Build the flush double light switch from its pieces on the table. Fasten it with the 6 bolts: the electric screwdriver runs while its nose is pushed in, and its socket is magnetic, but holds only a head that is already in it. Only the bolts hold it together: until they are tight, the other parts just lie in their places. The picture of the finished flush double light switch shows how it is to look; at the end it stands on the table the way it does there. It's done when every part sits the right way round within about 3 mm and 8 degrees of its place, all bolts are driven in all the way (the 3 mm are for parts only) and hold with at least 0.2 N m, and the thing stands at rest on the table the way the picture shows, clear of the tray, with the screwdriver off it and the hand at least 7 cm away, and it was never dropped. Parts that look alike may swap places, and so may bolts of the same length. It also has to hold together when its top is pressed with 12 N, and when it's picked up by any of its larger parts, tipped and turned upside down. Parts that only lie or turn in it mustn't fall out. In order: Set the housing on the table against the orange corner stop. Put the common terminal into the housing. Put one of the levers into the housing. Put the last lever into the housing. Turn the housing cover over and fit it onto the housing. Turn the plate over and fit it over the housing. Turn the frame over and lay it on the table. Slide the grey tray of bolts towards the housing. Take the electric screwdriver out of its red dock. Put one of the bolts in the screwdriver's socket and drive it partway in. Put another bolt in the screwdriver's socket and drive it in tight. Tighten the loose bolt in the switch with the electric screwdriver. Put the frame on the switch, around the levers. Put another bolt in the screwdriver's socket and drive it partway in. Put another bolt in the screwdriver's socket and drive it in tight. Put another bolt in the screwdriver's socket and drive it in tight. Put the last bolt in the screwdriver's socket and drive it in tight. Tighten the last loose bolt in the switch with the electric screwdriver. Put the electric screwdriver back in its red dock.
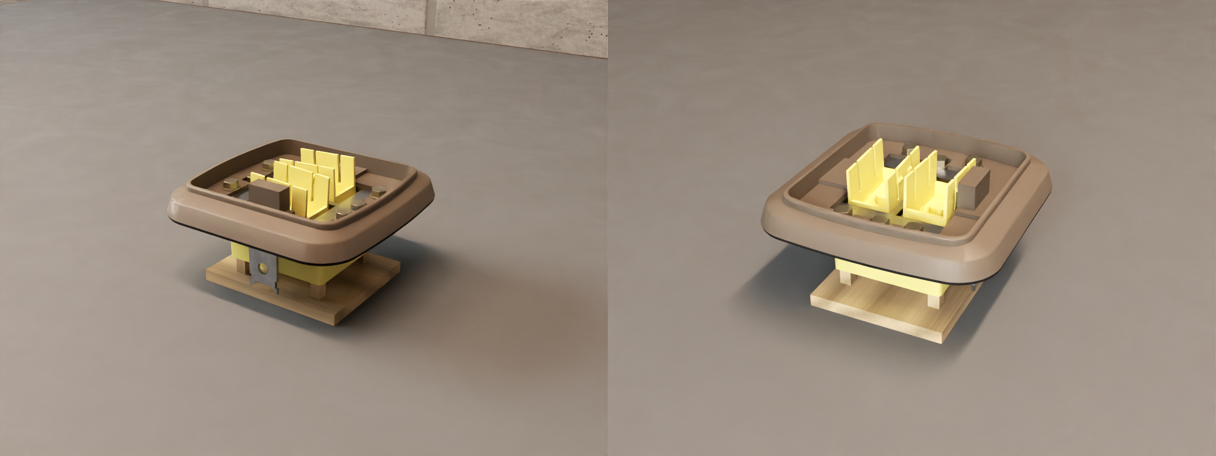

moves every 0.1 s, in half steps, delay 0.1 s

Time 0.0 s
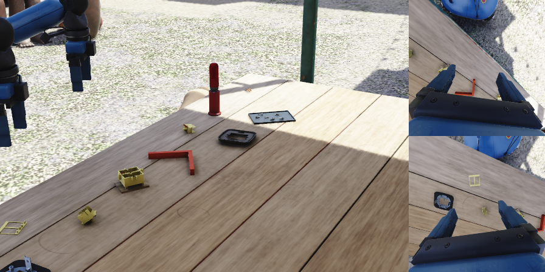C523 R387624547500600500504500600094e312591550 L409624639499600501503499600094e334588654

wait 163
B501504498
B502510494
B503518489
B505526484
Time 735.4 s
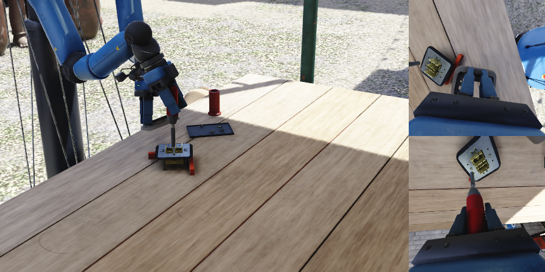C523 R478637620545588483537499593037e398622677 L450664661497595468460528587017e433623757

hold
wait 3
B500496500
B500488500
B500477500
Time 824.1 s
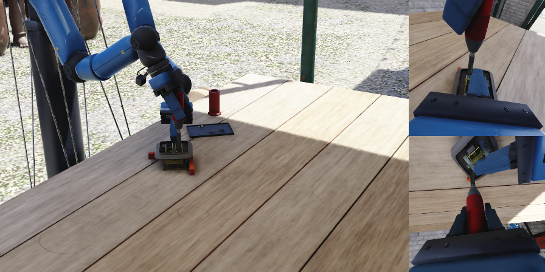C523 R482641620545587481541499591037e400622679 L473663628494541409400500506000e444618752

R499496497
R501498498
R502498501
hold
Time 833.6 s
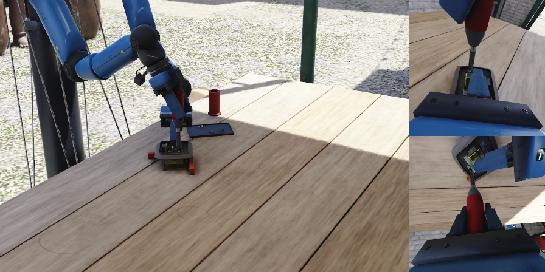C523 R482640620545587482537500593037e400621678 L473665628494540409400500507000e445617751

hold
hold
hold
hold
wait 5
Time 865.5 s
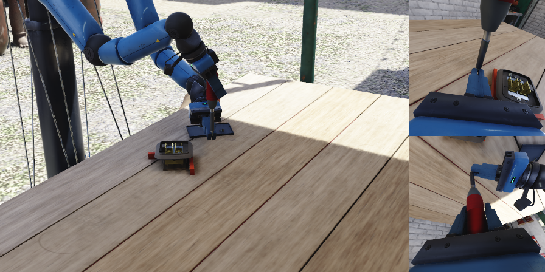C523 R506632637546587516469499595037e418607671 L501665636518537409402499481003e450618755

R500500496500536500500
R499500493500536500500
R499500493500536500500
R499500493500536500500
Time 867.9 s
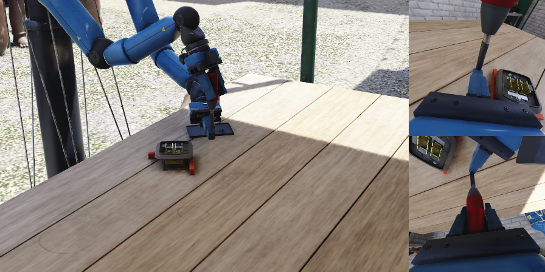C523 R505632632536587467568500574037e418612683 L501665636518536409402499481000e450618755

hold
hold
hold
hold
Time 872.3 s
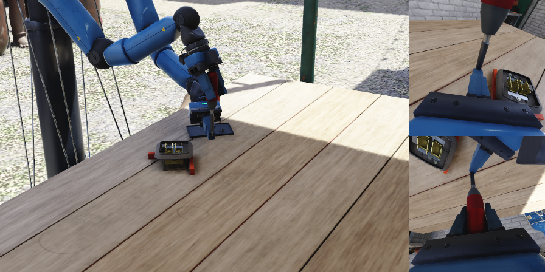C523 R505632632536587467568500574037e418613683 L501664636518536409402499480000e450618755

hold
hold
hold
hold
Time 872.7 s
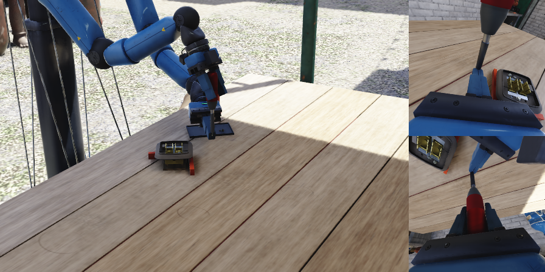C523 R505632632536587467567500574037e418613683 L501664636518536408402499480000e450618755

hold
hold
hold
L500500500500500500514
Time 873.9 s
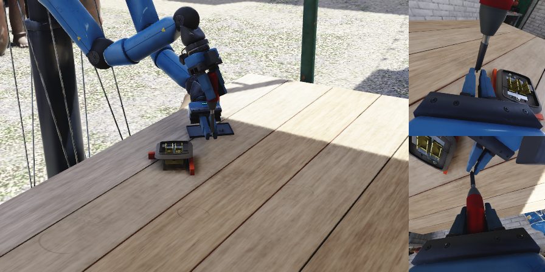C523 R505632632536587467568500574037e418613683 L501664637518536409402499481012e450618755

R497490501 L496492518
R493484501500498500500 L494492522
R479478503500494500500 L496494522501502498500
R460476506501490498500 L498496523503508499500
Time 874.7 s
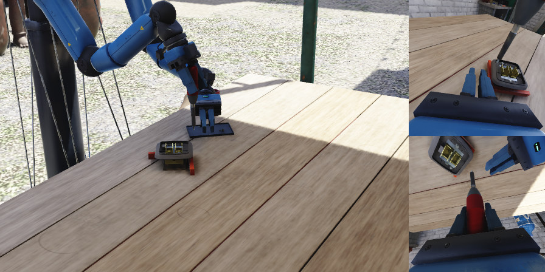C523 R489628634542587474555499584037e409619683 L497663646503539408400500497012e448623763

R423536513500478500500 L428490469504540500500
R445540510499486502500 L420490450502534501500
R467534505499492502500 L424492445500526500500
R486522502 L437498451500518500500
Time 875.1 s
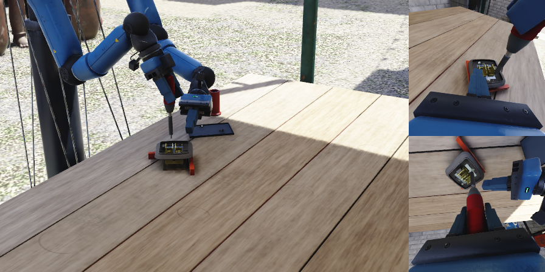C523 R474636636545587479543500590037e394627687 L482661638478541412403499524000e451619757

R496510500500498500500 L457506465499512502500
R497504501 L476508480499508502500
L490508493
L496506498
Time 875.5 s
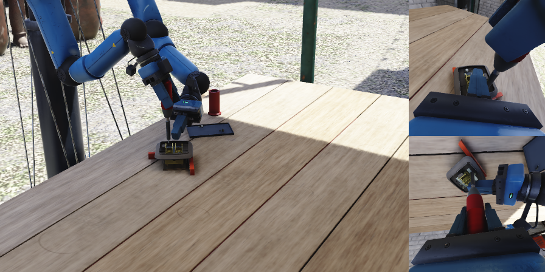C523 R473639636545587480541500591037e391628689 L473662631470541414405499533000e452612748

hold
L500500500
hold
hold
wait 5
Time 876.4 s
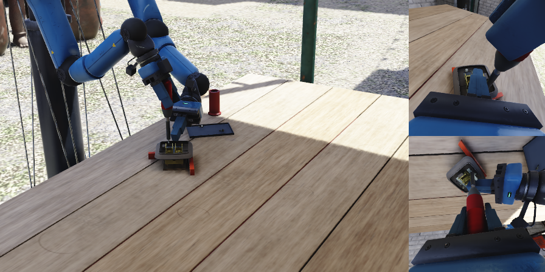C523 R473638636545587480541500591037e391628689 L473663631470541414405499532000e453612747

hold
hold
hold
hold
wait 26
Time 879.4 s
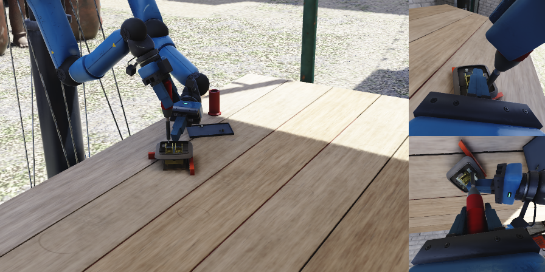C523 R473638636545587480541500591037e391628689 L473663631470541414405499532000e453612747

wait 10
R499500502
R499502502
R499504502
R499504502
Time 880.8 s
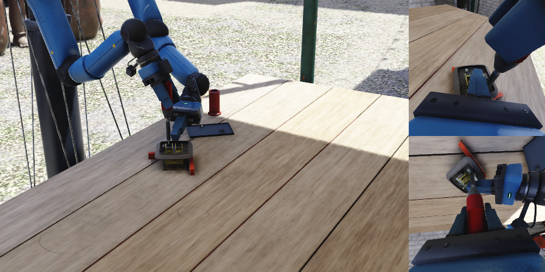C523 R473639636545587480541500591037e391628689 L473663631470541414405499532000e453612747

R500504500
R500502500
R499500502
hold
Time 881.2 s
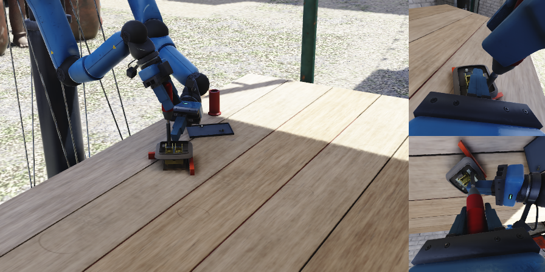C523 R474640636545587480541500591037e391628689 L473663631470541414405499532000e453612747

R498500504
hold
hold
R497500501
hold
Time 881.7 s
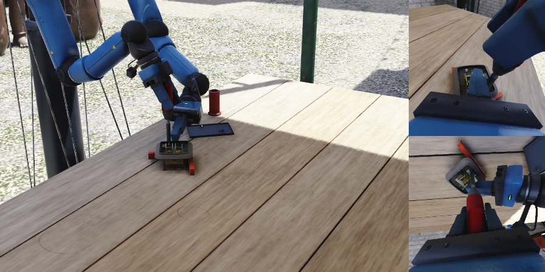C523 R473640637545587480541500591037e390628689 L473663631470541414405499532000e453612747

R497502501
R498502499
R499502497
hold
R501502498
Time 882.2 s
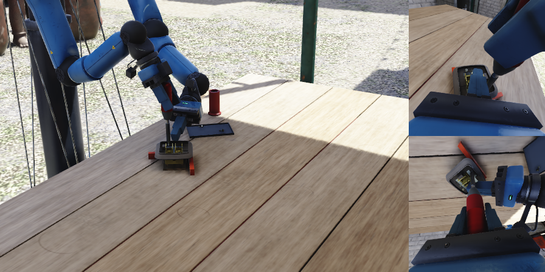C523 R473641636545587480541500591037e390628689 L473663631470541414405499532000e453612747

R502498501
R501498503
hold
R499498502
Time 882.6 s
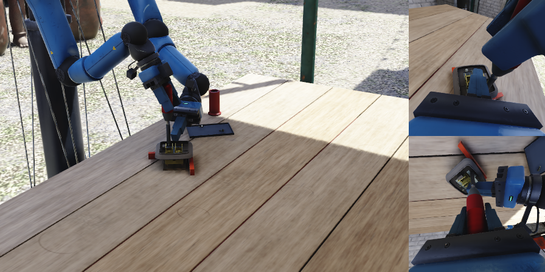C523 R473641636545587480541500591037e390628689 L473663631470541414405499532000e453612747

R499498502
hold
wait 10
R499500502
hold
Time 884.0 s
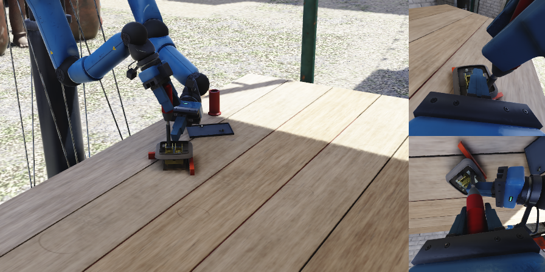C523 R473641637545587480541500591037e390628690 L473663631470541414405499532000e453612747

R498502499
R498502499
R497504501
R499506502
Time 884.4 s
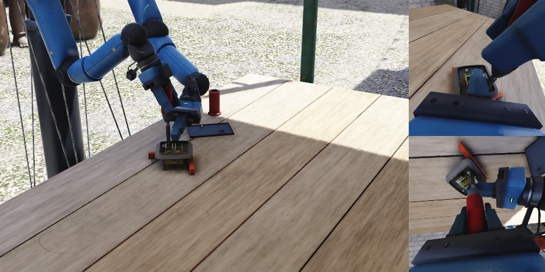C523 R473642636545587480541500591037e390628690 L473663631470541414405499532000e453612747

R500508500
R502508501502500501500
R502508501
hold
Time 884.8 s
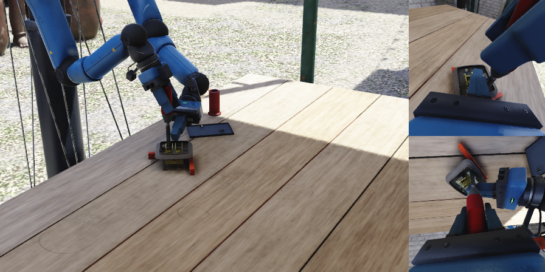C523 R473643636545587480541500591037e390628690 L473663631470541414405499532000e453612747

R499508502
R499510502
hold
R500510500
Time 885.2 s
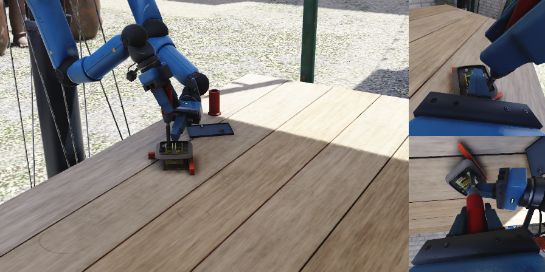C523 R473643637545587480541500591037e389629690 L473663631470541414405499532000e453612747

hold
R500510500
hold
R500510500
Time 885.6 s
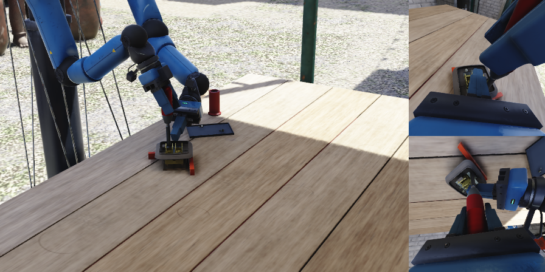C523 R473643636545587480541500591037e389629690 L473663631470541414405499532000e453612747

R500512500 L501504498
L501508498
L501508498
R501510503 L503510499
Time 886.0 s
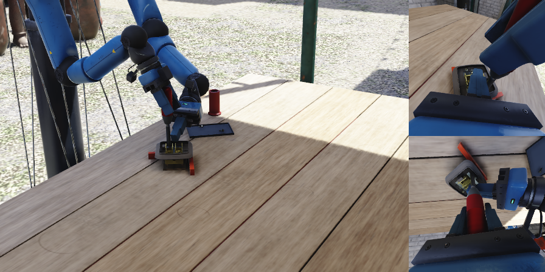C523 R473644636545587480541500591037e389629690 L473664631470541414405499533000e453611747

R501512503 L503512499
L500514500
R500510500 L500512500
L500516500
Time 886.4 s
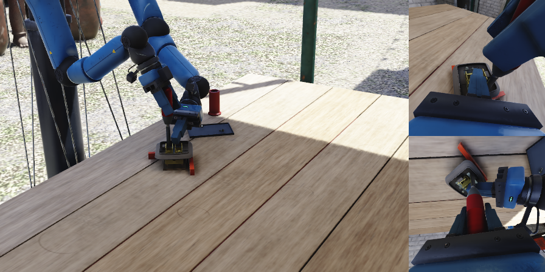C523 R473644637545587479541500591037e389629690 L473665631470540414405499532000e454610746

L498518499
L498518499503500499500
hold
hold
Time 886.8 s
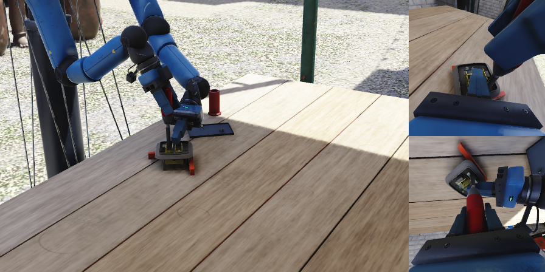C523 R473644637545587479541500591037e389629690 L474665631470539413405500533000e455609745

hold
hold
hold
R500508500
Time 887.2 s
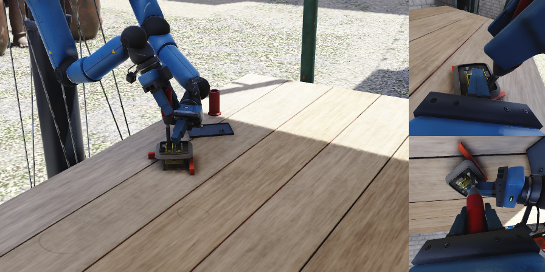C523 R473644637545587479541500591037e389629690 L474665631470539413405500533000e455609745

R500506500
R500506500
R502504501
R502504501
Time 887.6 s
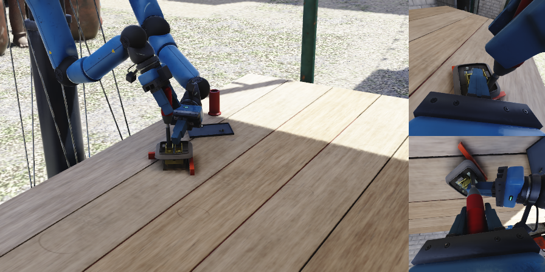C523 R473643637546587479541500591037e389629690 L474665631470539413405500533000e455609745

R502504501
hold
hold
hold
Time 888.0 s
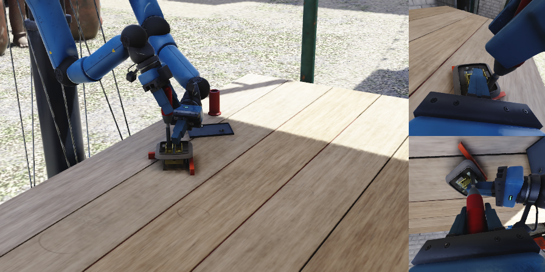C523 R473643637545587479541501591037e389629690 L474665631470539413405500533000e455609745

hold
hold
hold
R500504500
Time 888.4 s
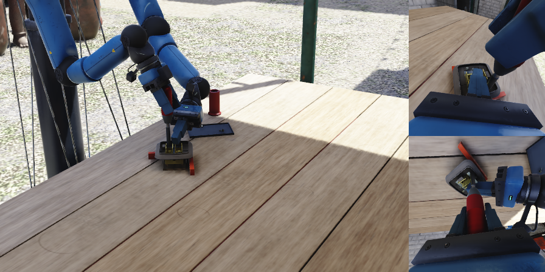C523 R473643637545587479541501591037e389629690 L474665631470539413405500533000e455609745

hold
hold
hold
hold
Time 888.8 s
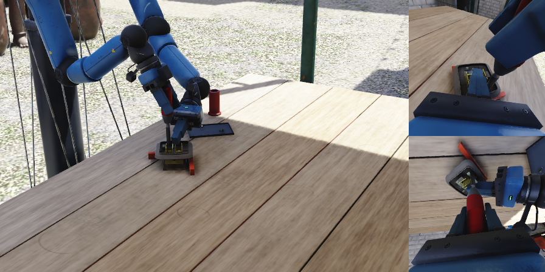C523 R473643637546587479541500591037e389629690 L474665631470539413405500533000e455609745

hold
hold
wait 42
R502504501504496502500
R502500501504494502500
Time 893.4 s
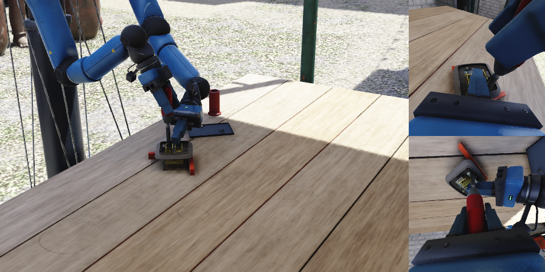C523 R473643637546587479541500591037e389629690 L474665631470539413405500533000e455609745

R500498500504494502500
R500492500
R500488500502498501500
R502486501
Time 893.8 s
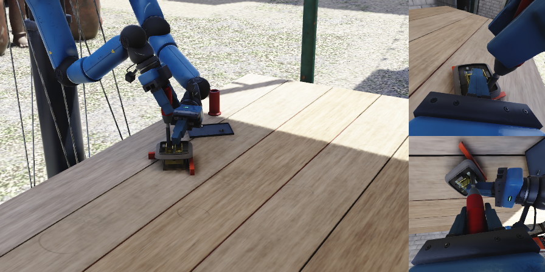C523 R473643637546587481538500593037e389629690 L474665631470539413405499533000e455609745

R501488498
R502492496
R502494496
R501496498
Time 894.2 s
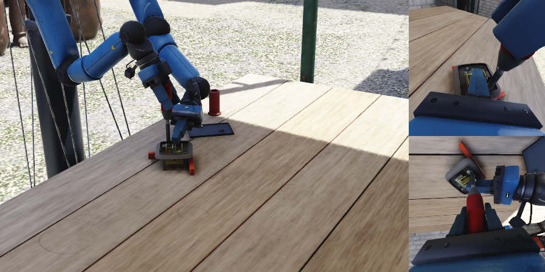C523 R473640637546587482537500593037e390628689 L474665631470539413405500533000e455609745

hold
hold
hold
hold
hold
R501500498
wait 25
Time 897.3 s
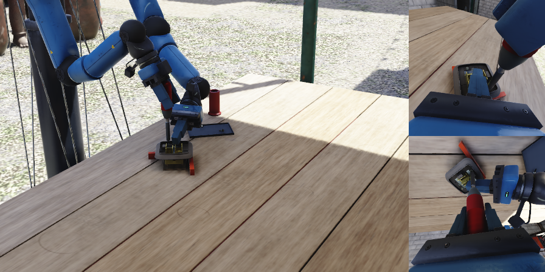C523 R473640637546587482537500593037e391628689 L474665631470539413405500533000e455609745

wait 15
R501498498
R501494498 L497514503
R498486490 L497508501
R490480478500498500500 L497496501
R482478458500494500500 L498484504503502495500
